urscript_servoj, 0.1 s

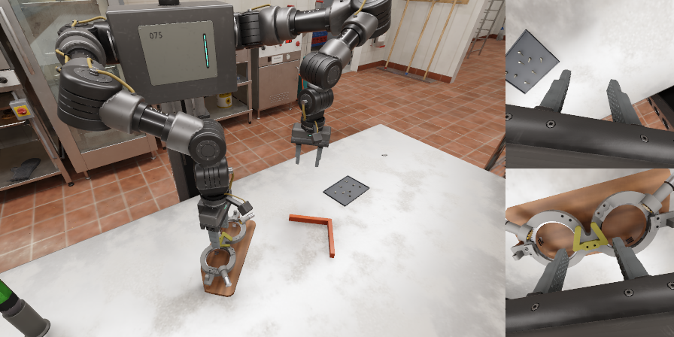R joints 88 -1 -115 75 -65 4 -67, 538 -30 73, 0 0 -100, 80 -59 0, 61. L joints 106 42 -126 123 -62 -3 -51, 429 300 153, 0 0 -100, -61 -79 0, 50. Torso joints 758. Base. Camera 1018 -119 642, -75 29 -59, 38 93 -2
servoj([1.5297, -0.0156, -2.0091, 1.3026, -1.1351, 0.0705, -1.1614]) # right
rq_move(115) # right
servoj([1.8519, 0.7356, -2.2053, 2.1469, -1.0865, -0.0552, -0.8944]) # left
rq_move(139) # left
set_torso([0.758])
set_base([0.000, 0.000, 0.0000])

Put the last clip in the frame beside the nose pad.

servoj([1.5540, -0.0074, -1.9946, 1.3246, -1.1530, 0.0826, -1.1513]) # right
